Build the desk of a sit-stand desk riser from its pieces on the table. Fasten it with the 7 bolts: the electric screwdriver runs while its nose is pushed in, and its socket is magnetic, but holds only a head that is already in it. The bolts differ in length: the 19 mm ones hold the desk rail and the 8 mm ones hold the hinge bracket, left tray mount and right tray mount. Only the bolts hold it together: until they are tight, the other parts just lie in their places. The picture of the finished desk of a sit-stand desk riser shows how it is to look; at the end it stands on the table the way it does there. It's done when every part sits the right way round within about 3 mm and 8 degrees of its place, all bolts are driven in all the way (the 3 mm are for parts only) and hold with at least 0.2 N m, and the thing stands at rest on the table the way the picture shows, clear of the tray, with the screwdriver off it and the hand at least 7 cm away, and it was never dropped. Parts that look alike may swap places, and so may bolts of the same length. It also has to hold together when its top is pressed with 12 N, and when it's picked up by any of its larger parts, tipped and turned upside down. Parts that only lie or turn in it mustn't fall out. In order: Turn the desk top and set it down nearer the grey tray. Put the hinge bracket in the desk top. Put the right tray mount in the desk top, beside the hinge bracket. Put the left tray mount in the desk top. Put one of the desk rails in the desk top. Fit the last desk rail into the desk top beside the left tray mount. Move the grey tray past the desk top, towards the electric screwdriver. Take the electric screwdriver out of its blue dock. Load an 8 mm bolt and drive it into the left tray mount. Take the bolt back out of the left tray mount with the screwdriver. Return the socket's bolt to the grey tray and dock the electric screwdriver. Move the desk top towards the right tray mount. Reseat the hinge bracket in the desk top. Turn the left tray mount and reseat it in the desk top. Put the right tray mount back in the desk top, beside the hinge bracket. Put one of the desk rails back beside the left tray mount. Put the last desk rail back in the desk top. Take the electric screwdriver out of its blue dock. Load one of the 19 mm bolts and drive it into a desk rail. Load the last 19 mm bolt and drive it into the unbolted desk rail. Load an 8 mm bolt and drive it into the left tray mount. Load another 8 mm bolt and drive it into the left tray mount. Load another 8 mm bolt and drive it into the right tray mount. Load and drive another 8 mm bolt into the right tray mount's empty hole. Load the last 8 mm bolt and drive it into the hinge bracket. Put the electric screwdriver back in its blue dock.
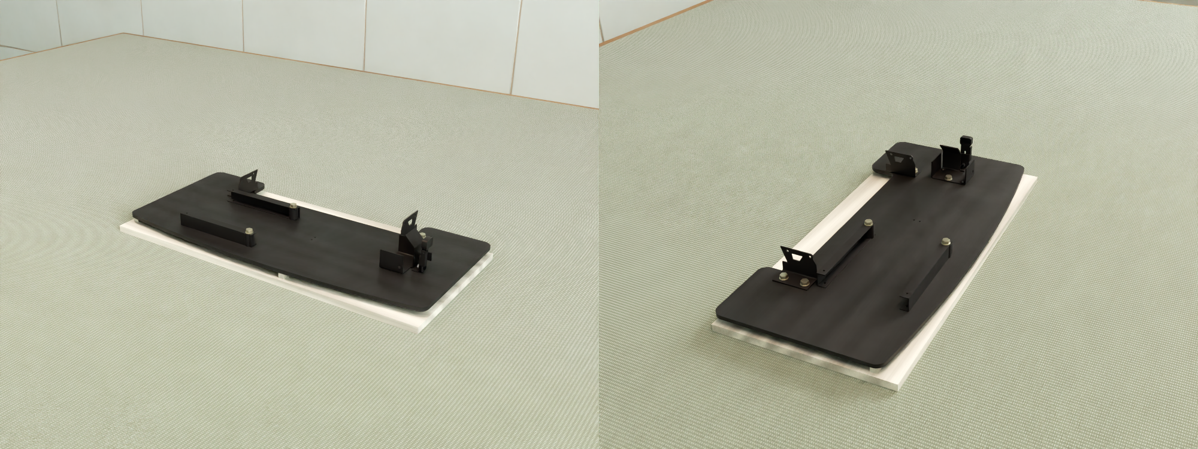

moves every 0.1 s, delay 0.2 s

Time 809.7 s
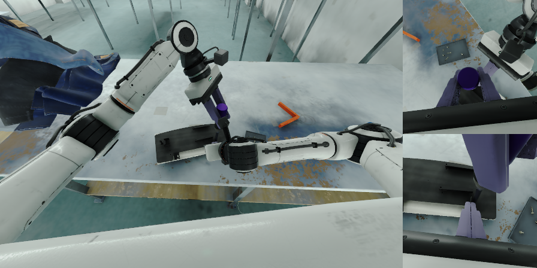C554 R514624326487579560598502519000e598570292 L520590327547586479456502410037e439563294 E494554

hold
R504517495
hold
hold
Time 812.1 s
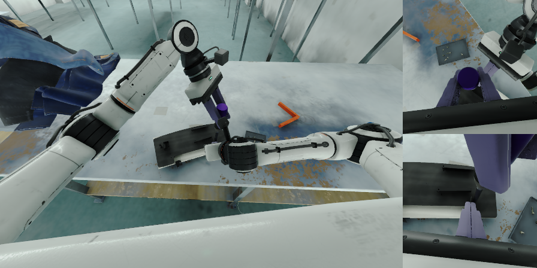C554 R514624326487579560598502519000e597570292 L520590327547586479455502411037e439563295 E494554

hold
L497490500498500502490
L497490500498500502490
L498490500498500503490
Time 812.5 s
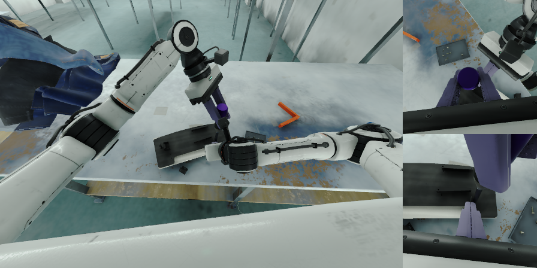C554 R514624326487579560598502519000e597570292 L520590327547586479455502411037e439563295 E494554

R505515495 L498490500498500503490
hold
L498490500
hold
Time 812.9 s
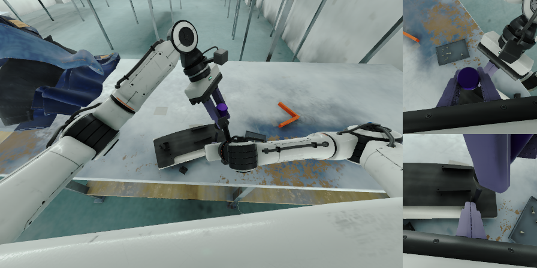C554 R514624326487580559598502519000e597570292 L520590327547585478455502411037e439563295 E494554

R504516495
R504515495 L497491500498500503500
R504516495
R504516496 L497490501
